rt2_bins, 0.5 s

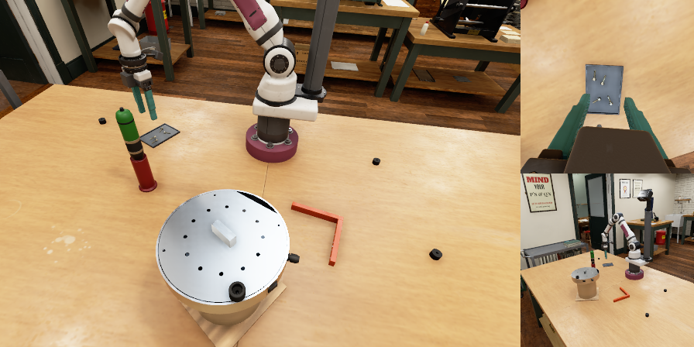R 27 -393 95, 0 0 -100, -51 -86 0, 50. Camera 715 33 552, -72 -6 -69, -13 99 5

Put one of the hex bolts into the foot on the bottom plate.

0 126 130 123 128 128 63 116
